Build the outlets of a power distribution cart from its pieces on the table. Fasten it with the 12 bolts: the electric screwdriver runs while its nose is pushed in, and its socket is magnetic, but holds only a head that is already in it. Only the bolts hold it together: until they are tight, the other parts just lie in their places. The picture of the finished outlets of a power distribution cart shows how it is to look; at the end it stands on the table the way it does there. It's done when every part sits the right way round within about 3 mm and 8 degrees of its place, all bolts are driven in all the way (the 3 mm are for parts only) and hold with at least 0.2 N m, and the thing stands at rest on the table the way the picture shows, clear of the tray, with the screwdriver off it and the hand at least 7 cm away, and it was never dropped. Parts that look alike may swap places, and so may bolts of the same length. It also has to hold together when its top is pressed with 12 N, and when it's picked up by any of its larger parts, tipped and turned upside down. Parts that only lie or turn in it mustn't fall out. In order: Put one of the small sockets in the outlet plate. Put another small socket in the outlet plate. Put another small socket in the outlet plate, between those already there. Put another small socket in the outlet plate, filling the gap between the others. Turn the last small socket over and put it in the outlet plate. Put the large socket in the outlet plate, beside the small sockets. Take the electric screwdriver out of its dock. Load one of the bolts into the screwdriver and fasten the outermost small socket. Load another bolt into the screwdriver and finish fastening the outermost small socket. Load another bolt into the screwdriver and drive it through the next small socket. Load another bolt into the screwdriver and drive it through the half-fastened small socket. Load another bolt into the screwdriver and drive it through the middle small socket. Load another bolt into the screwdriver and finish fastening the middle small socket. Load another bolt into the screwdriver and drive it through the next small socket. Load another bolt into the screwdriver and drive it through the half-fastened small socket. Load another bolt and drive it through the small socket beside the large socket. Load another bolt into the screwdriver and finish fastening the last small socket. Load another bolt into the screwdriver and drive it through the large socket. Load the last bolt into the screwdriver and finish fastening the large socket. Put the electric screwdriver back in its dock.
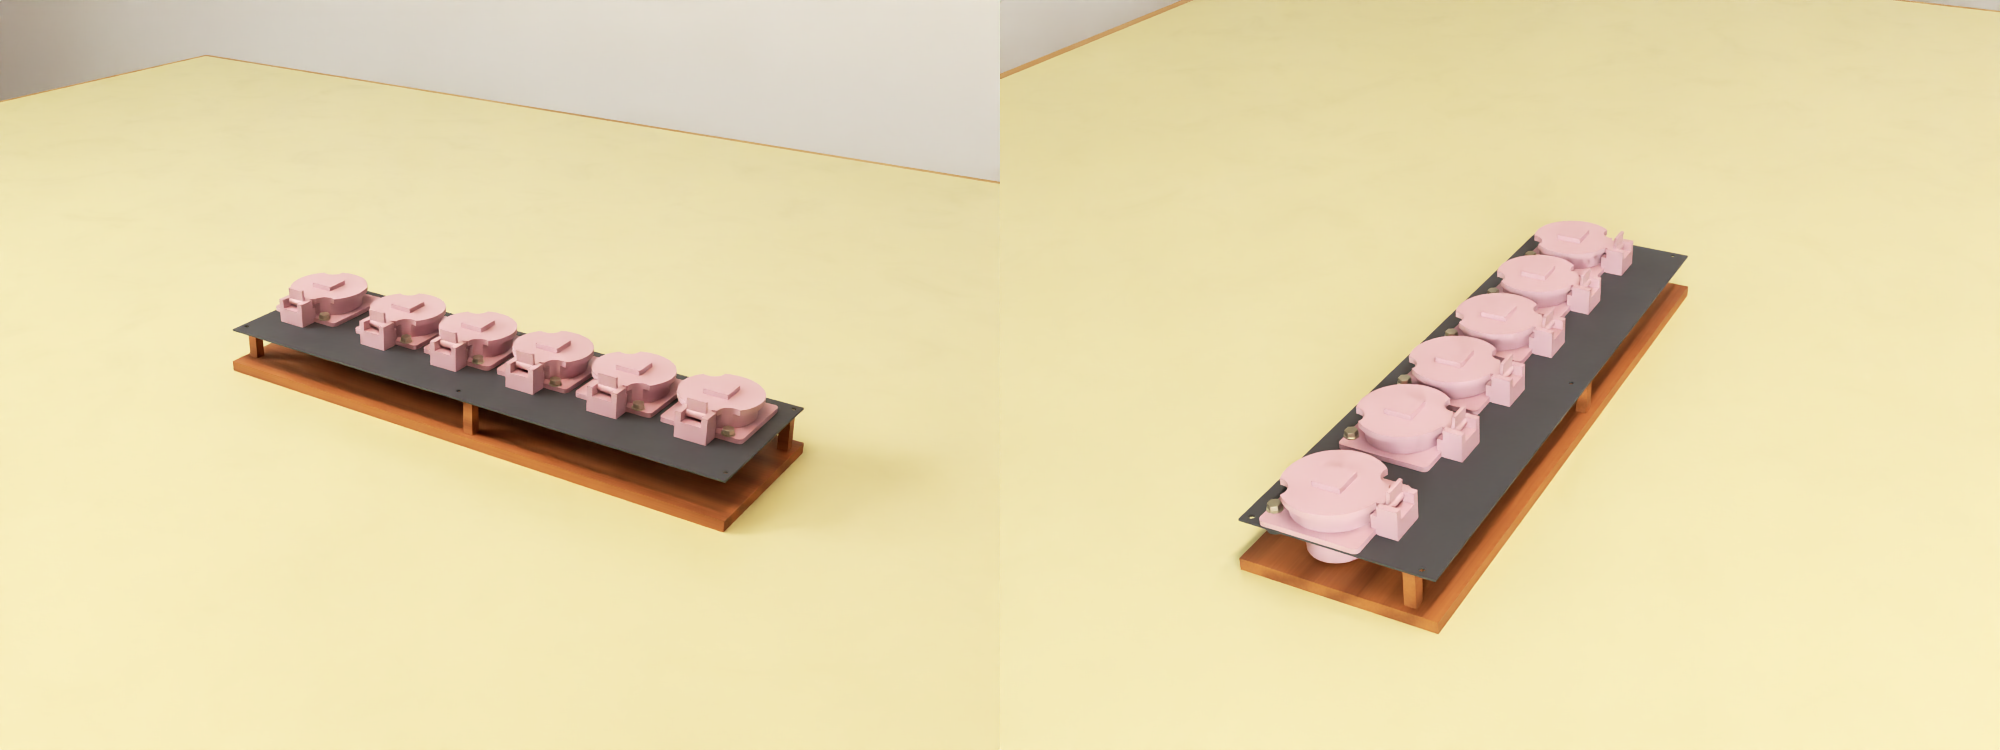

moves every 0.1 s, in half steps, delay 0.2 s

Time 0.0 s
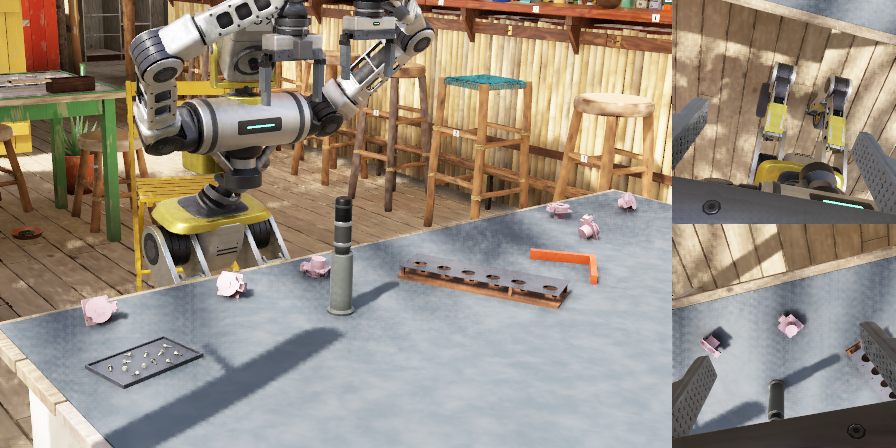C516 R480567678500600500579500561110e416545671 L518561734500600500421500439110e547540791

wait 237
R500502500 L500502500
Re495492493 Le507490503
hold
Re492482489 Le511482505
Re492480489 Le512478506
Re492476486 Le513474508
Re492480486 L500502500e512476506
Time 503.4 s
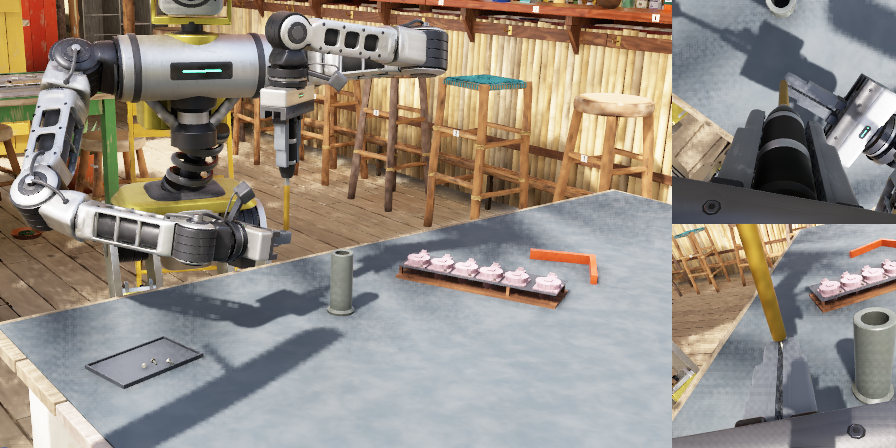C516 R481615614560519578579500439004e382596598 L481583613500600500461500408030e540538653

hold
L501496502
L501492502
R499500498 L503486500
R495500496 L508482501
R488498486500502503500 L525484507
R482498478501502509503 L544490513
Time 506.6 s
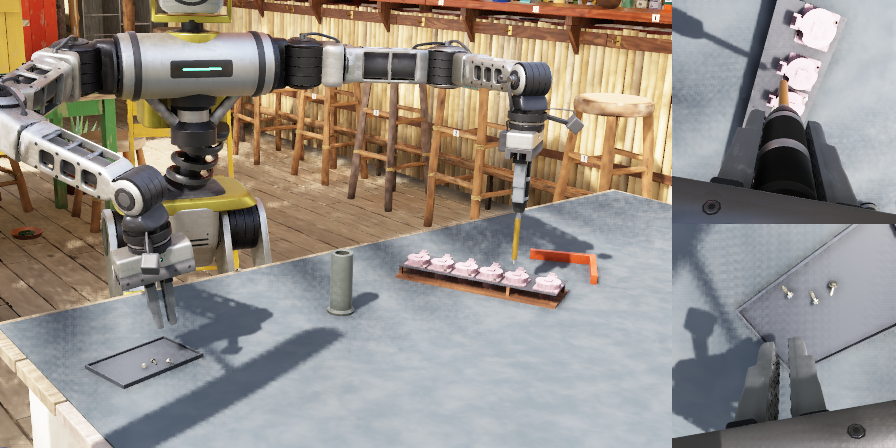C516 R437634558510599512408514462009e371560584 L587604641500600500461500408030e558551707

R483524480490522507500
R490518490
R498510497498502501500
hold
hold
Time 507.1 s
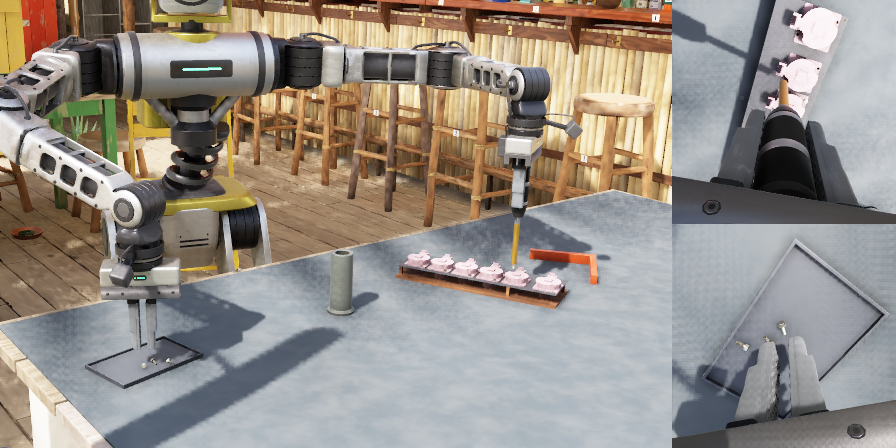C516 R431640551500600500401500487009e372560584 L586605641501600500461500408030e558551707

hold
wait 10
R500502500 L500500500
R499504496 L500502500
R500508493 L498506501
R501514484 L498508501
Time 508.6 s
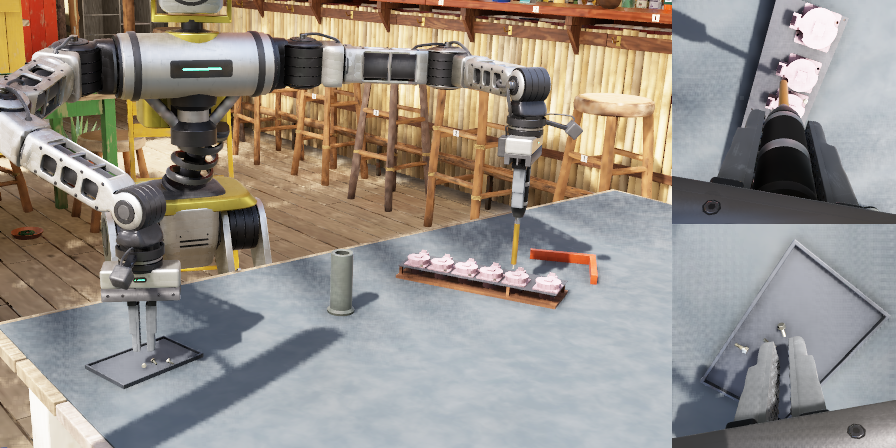C516 R431640551500600500401500486009e372560584 L586606641501600500461500408030e558551707

R502522479 L500508500
R501522484 L500506500
R501520492 L500504500
R500514497 L500504500
R499508498 L500504500
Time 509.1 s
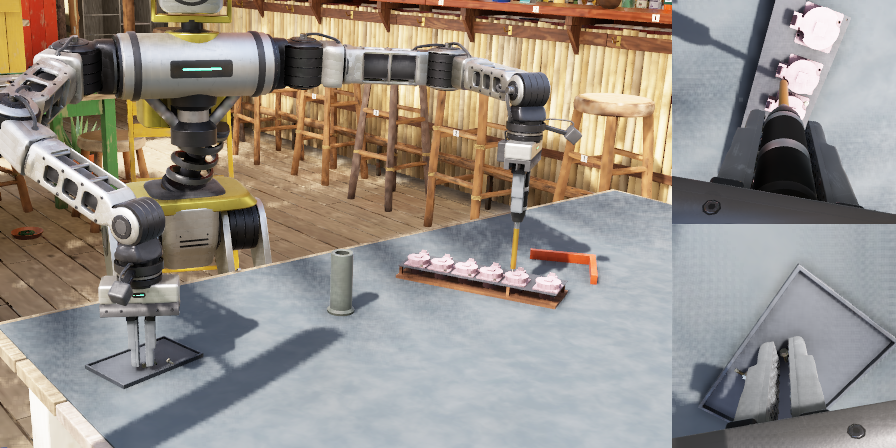C516 R432645547500600500401500486009e375563584 L586608641501600500461500408030e558551707

L498504501
R500500500500502500491 L498502501
L500500500
R500500500500500500500 L502498499
L500498500
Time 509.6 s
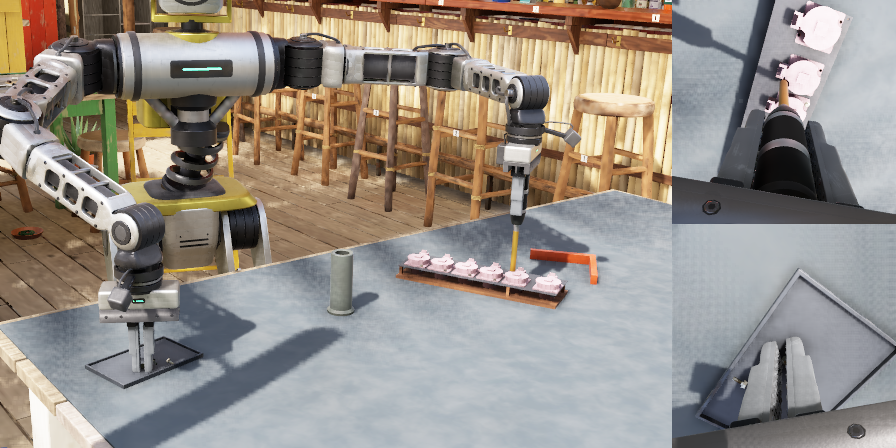C516 R432647547500600500401500487006e376564584 L586609641501600500461500408030e558552707

L498498501
hold
L497498500
R500496500
R498492501 L499500498
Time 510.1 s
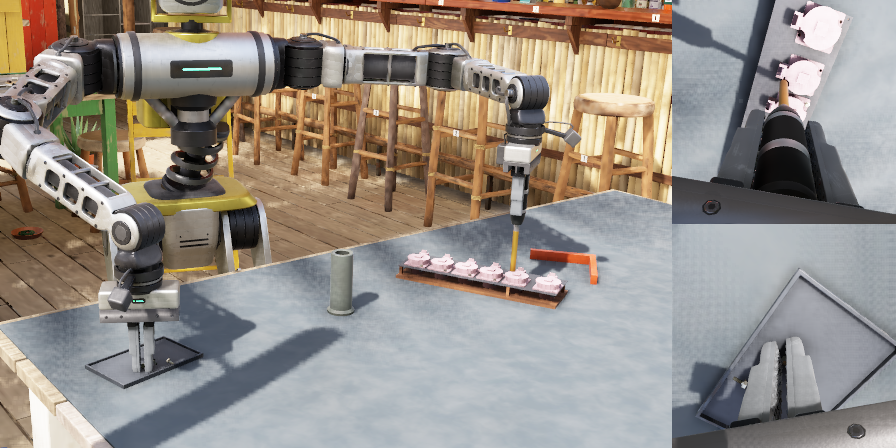C516 R432647547500600500401500487006e376564584 L586609641501600500461500408030e558552707

R493490500 L500500497
R487492499 L502500499
R487500499 L500500500
R492508499 L498502501
R494510499
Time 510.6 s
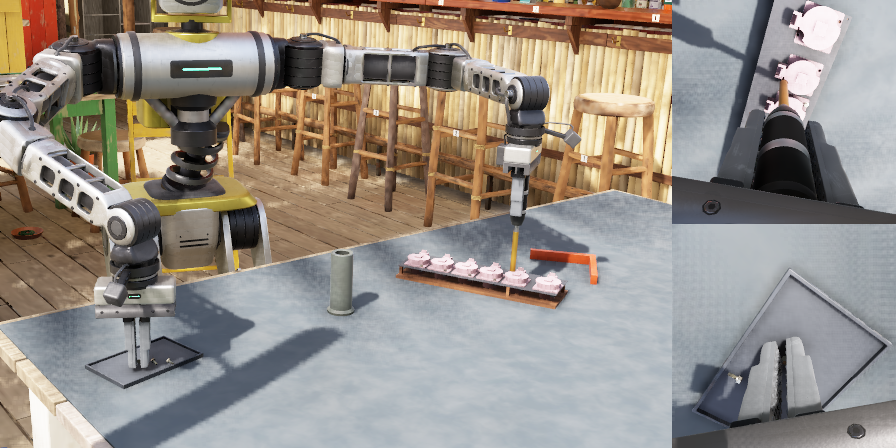C516 R430645547500600500401500487006e374563584 L586609641501600500461500408030e558552707

R500508500
R500504500
R500502500500500500514
R500500500500500500506
Re503492498
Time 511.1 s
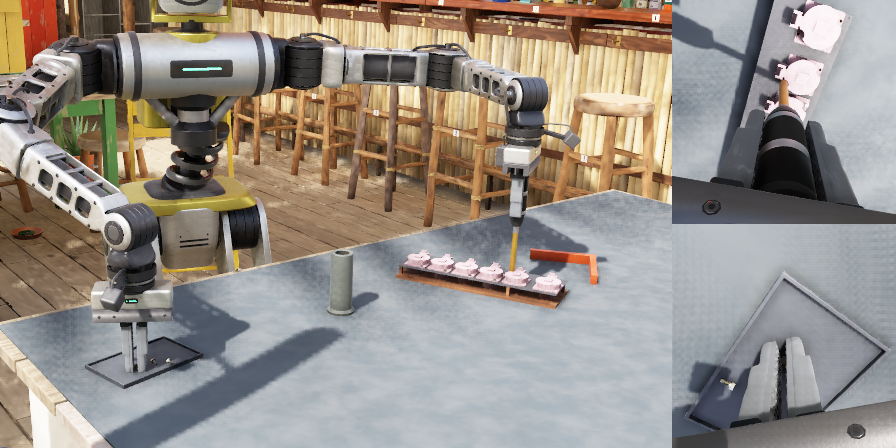C516 R429647547500600500401500487009e374564584 L586610641501600500461500408030e558552707

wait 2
L500498500
hold
R500498500
R498494501500500500503
R498486504
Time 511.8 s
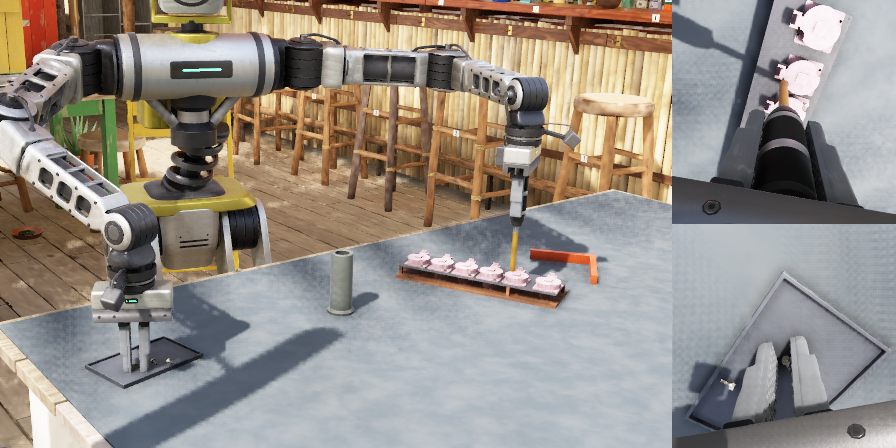C516 R429647547500600500401500487012e374563584 L586610641501600500461500408030e558552707

R497478510500500500494
R497476517
R497480520
R497486517
R497490510
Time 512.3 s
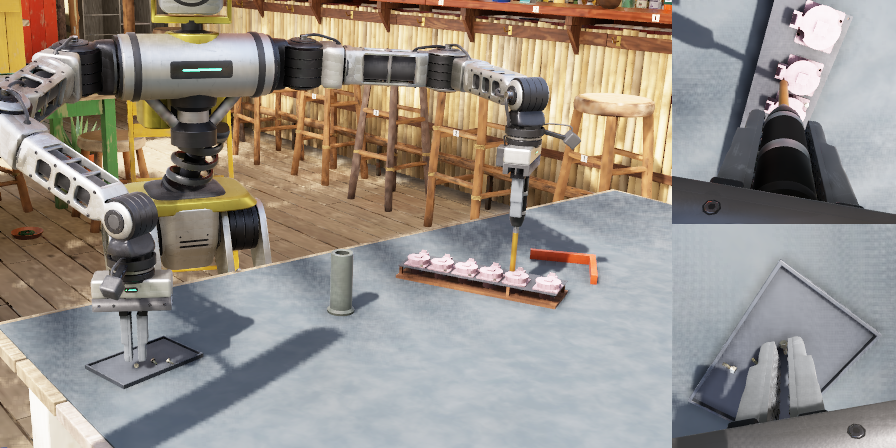C516 R429642549500600500401500487008e372561584 L586610641501600500461500408030e558552707

R499496506
hold
hold
hold
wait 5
R500502500
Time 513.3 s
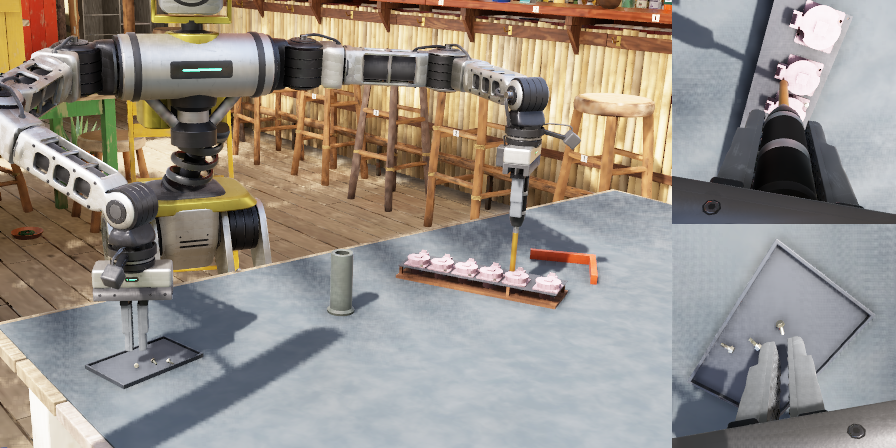C516 R428640552500600500401500487008e370559584 L586610641501600500461500408030e558552707

R500506500 L503500500
R500510500500502500500
R500518500500504500500 L501498502
R500524500500504500500 L498498501
R498522501500504500500
R498516501 L497500500
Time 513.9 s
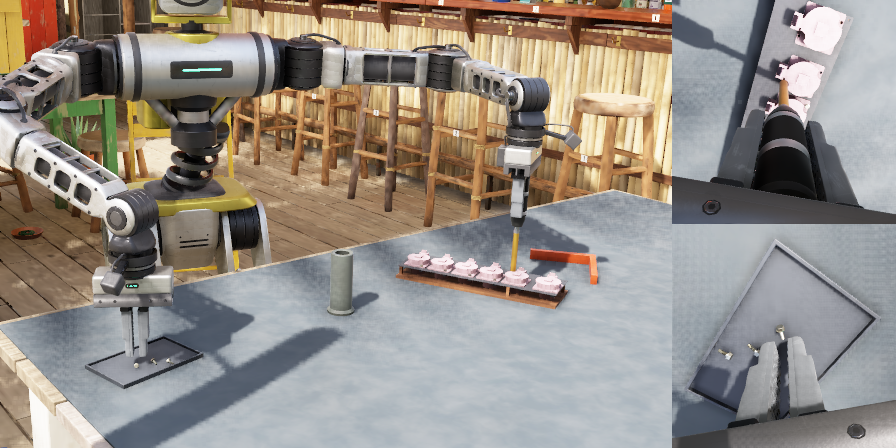C516 R428643552500600500401500489008e370560584 L586610641501600500461500408030e558552707

R500510500 L499500498
L500500497
L500500497
R499500498500500500492 L500502500
L501506502
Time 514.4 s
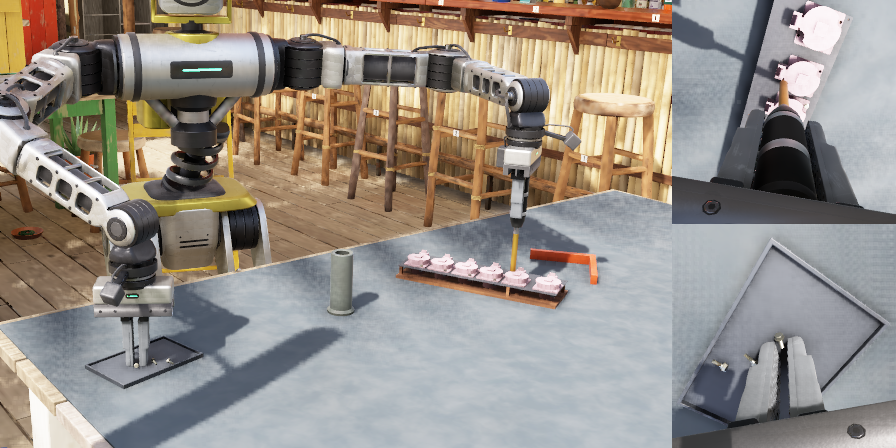C516 R428647552500600500400500490008e371563584 L586610641501600500461500408030e558552707

L501510502
L500512500
L500512500
hold
hold
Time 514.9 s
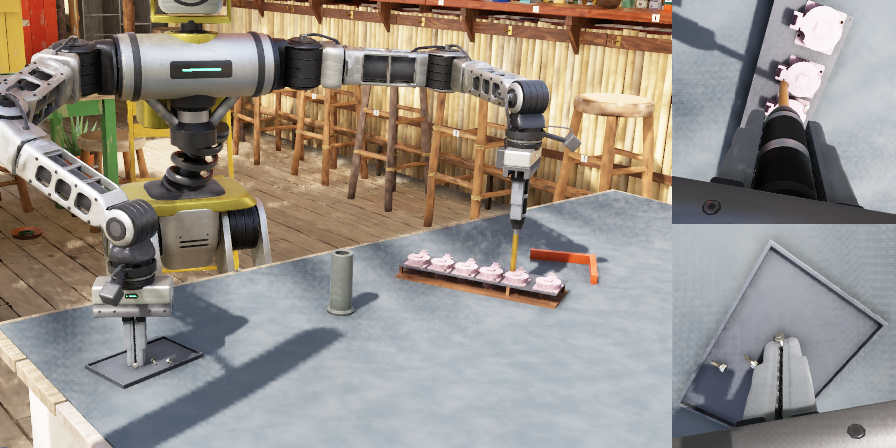C516 R428647551500600500400500490002e371563584 L586611641501600500461500408030e558553707

hold
hold
L501510502
hold
hold
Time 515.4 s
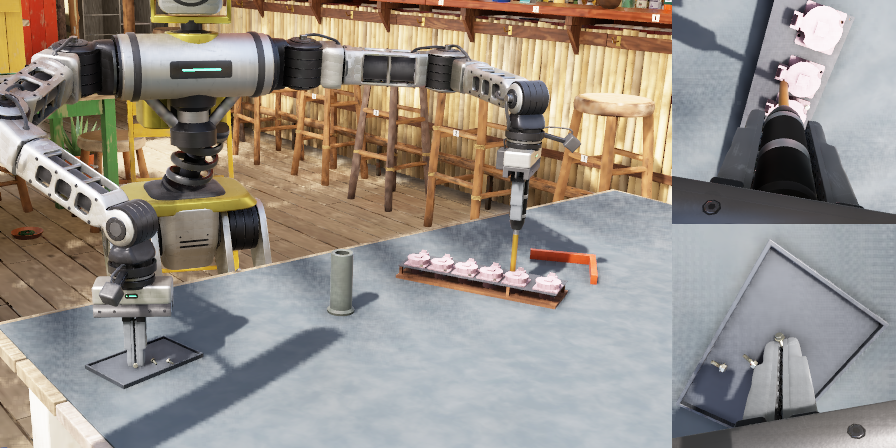C516 R428647551500600500401500490002e371563584 L586611641501600500461500408030e558553707

hold
hold
hold
hold
hold
